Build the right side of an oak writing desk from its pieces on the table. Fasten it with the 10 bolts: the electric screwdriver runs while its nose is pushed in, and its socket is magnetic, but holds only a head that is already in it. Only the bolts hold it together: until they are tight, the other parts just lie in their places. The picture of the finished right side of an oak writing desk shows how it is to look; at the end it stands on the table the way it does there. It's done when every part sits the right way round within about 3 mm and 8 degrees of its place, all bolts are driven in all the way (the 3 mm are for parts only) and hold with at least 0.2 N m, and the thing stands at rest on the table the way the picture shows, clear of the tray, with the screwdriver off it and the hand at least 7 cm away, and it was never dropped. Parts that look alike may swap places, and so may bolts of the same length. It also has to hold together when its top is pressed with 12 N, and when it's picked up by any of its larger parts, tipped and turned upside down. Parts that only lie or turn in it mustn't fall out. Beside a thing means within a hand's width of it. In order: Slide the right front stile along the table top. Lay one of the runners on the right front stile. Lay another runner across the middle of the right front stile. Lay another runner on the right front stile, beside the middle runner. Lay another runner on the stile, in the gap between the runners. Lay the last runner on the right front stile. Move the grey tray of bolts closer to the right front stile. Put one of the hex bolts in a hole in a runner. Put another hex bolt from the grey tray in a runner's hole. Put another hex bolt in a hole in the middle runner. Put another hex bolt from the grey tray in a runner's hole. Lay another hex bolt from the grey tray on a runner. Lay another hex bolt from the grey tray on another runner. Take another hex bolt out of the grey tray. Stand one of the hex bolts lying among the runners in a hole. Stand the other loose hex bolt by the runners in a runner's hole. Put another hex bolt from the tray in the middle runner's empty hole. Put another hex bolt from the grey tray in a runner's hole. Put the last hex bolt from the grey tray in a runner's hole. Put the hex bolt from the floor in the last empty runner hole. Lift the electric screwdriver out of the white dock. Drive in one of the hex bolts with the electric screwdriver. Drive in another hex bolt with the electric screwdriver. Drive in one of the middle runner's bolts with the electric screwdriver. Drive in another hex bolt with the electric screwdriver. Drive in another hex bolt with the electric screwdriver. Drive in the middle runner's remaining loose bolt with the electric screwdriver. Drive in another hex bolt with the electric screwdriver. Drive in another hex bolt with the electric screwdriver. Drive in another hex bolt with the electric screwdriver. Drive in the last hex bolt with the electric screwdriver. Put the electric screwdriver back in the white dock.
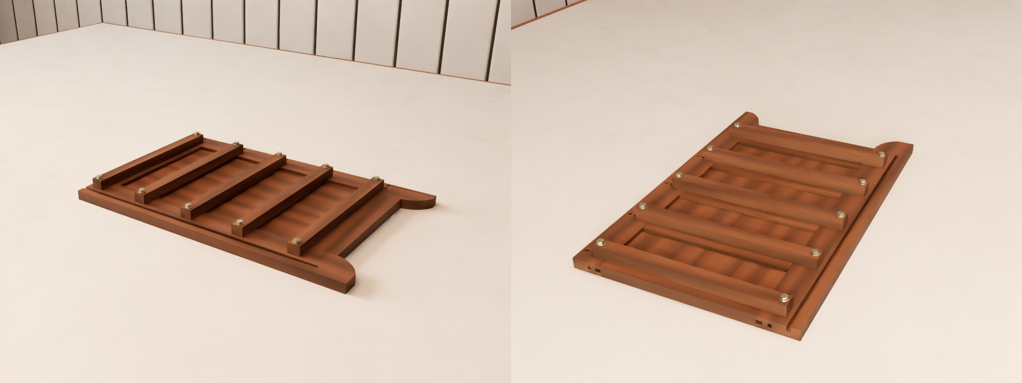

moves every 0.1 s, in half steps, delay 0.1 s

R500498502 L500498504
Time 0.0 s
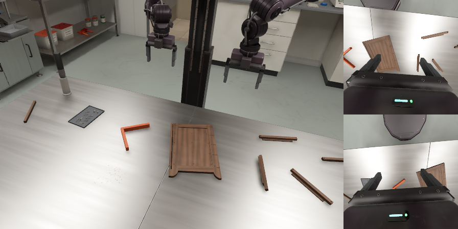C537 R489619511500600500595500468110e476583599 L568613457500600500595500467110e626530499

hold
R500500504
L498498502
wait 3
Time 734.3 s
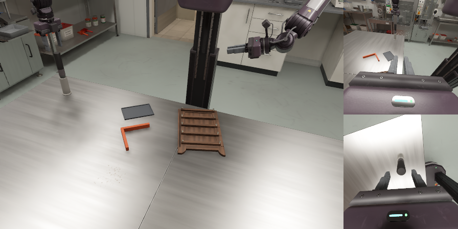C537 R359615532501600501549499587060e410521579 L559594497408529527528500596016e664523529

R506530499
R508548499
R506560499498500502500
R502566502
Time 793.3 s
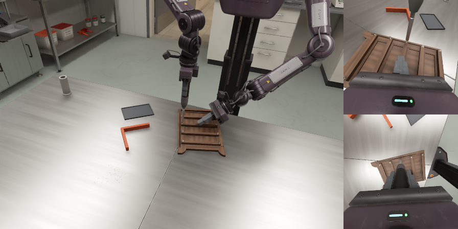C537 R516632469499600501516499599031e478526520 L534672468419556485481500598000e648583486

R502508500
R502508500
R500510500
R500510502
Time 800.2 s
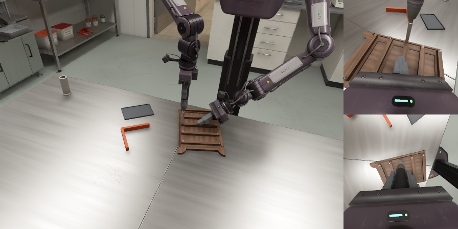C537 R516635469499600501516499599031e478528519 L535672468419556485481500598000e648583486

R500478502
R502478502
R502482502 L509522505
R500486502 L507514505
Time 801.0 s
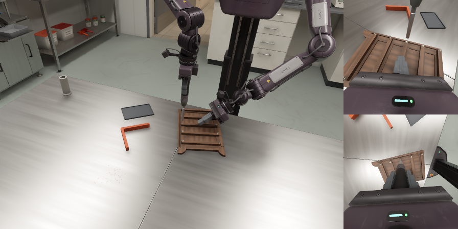C537 R515630469499600501516499599031e477525520 L535672468420559485481500598000e649583485

R498494447 L503486444
R501496442 L501498442
R502500448 L500508450
R504502470 L501514472
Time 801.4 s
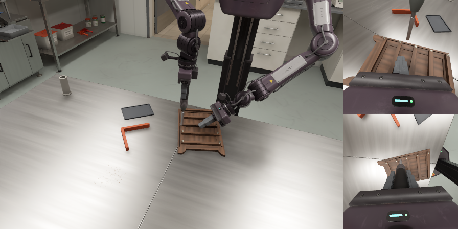C537 R514629459500600501516499599031e482525515 L534669458421559485481500598000e647580482

R503502492 L503514492
R502502502 L505516505
R501502504 L507518505
R502502502 L508520503
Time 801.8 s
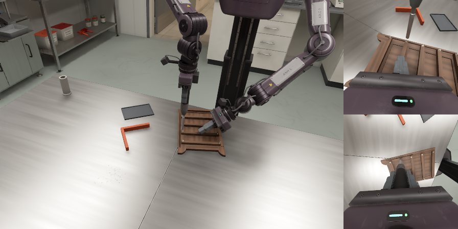C537 R515631454499600501516499599031e485526512 L534672454420559485482500598000e645581482

L510524503
hold
R500500500
hold
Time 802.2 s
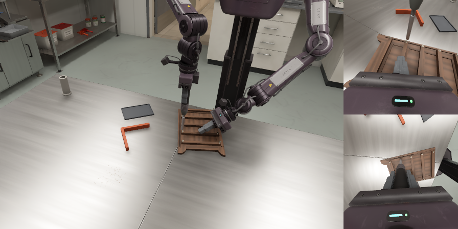C537 R515631454499600501516499599031e485527512 L534672453419557485481500598000e644581483

hold
hold
hold
hold
R500498500
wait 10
R500498500
R502500498
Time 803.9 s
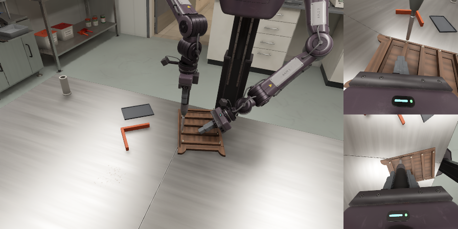C537 R515631454499600501516499599031e485527512 L534672453419556485481500598000e644581483

R502504498
R502506500
R502508500
R500508500
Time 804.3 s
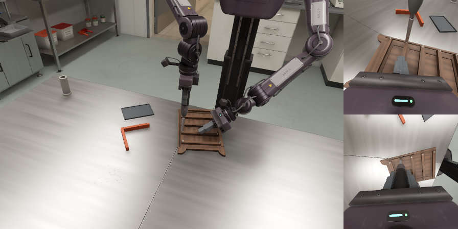C537 R515633454499600501516499599031e486527511 L534672453419556485481500598000e644581483

R500510502
R500510502
R500510502
hold
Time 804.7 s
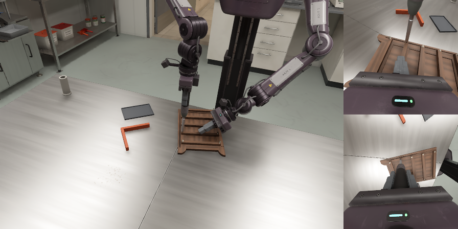C537 R515634454499600501516499599031e486528511 L534672453419556484481500598000e644581483

R500506502
R498506504
hold
R498506504
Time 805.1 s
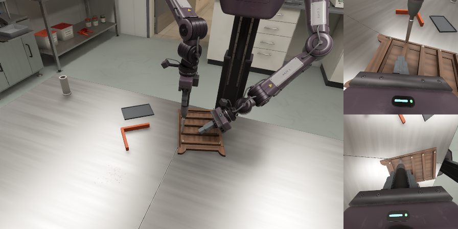C537 R515634454499600501516499599031e486528511 L534672453419556484481500598000e644581483

R500506502500500502500
R500508500
hold
R500506502
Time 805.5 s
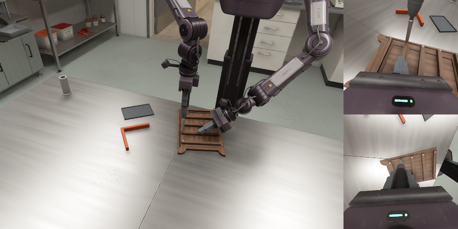C537 R515634454499600501516499599031e487528511 L534672453419556484481500598000e644581483

hold
R500506504
hold
R498506504
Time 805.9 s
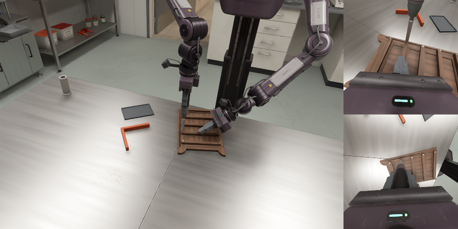C537 R515634454499600501516500599031e486528511 L534672453419556484481500598000e644581483

R498506502
hold
hold
R500508502
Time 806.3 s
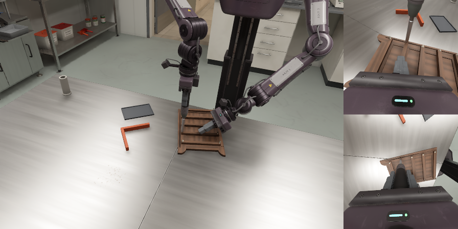C537 R515634454499600501516500599031e486529511 L534672453419556484481500598000e644581483

hold
hold
R498506500
hold
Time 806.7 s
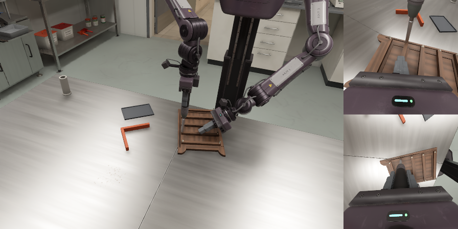C537 R515635454499600501516500599031e487529511 L534672453419556484481500598000e644581483

hold
hold
hold
hold
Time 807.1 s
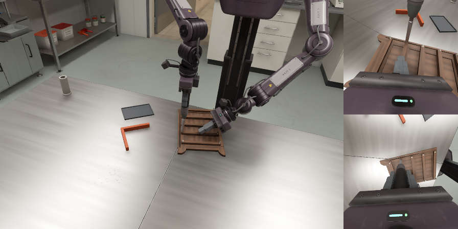C537 R515635454499600501516499599031e487529511 L534672453419556484481500598000e644581483

R498506502
R498508502
hold
hold
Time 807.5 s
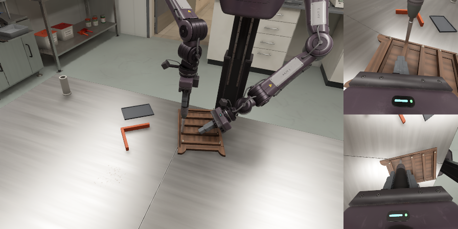C537 R515635454499600501516499599031e487529511 L534672453419556484481500598000e644581483

hold
hold
hold
hold
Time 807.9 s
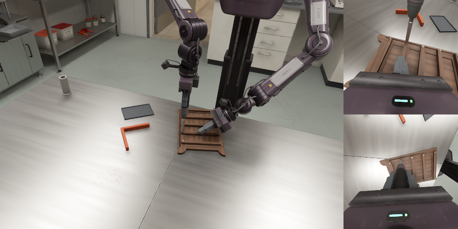C537 R515635454499600501516499599031e487529511 L534672453419556484481500598000e644581483

hold
R500508502
hold
hold
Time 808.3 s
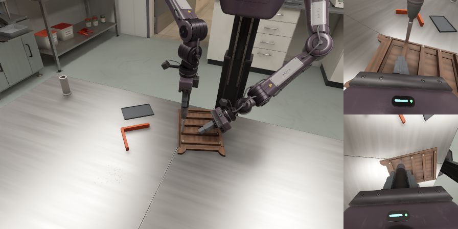C537 R515635454499600501516499599031e487529511 L534672453419556484481500598000e644581483

hold
R498508502
hold
hold
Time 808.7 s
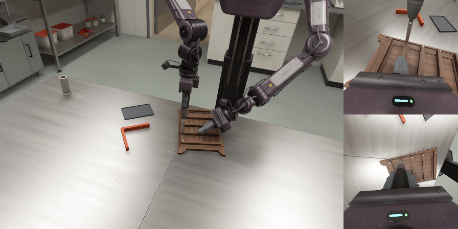C537 R515635454499600501516499599031e487529511 L534672453419556484481500598000e644581483

hold
hold
hold
R498508502
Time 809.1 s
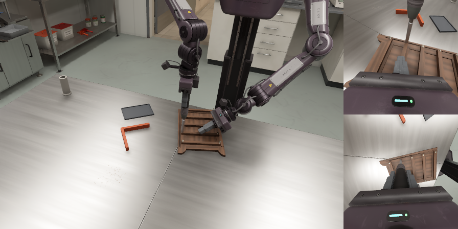C537 R515636454499600501516499599031e487529511 L534672453419556484481500598000e644581483

hold
hold
hold
R498508502
hold
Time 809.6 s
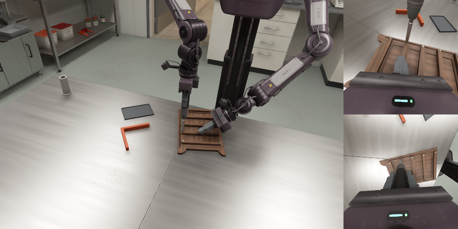C537 R515636454499600501516499599031e487529511 L534672453419556484481500598000e644581483

hold
hold
R500508502
hold
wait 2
